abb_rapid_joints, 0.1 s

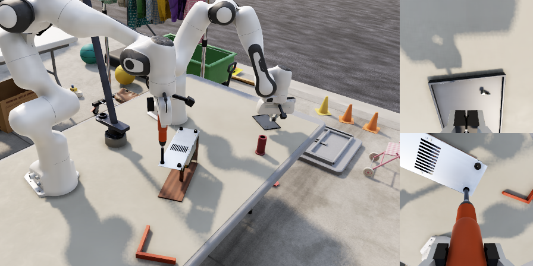R joints 0 -27 28 140 14 64 -29, 422 -150 352, 1 1 -100, 74 -67 1, 35. L joints -39 26 6 131 0 26 -73, 500 636 52, -1 -6 -100, -64 -77 5, 2. Camera 1164 -1007 1012, -48 70 -53, 80 59 6
T_ROB_R: MoveAbsJ [-0.3,-27.0,27.6,140.1,13.7,64.1,-29.2], vmax, fine, tool0;
T_ROB_R: g_MoveTo 34.5;
T_ROB_L: MoveAbsJ [-38.5,26.1,5.8,130.7,-0.2,25.6,-73.2], vmax, fine, tool0;
T_ROB_L: g_MoveTo 1.7;

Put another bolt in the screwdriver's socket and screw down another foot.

T_ROB_R: MoveAbsJ [-0.2,-26.7,27.8,140.7,14.0,63.4,-29.1], vmax, fine, tool0;
T_ROB_R: g_MoveTo 0.0;
T_ROB_L: MoveAbsJ [-39.2,23.8,8.6,132.0,6.0,30.2,-69.1], vmax, fine, tool0;
T_ROB_L: g_MoveTo 0.0;
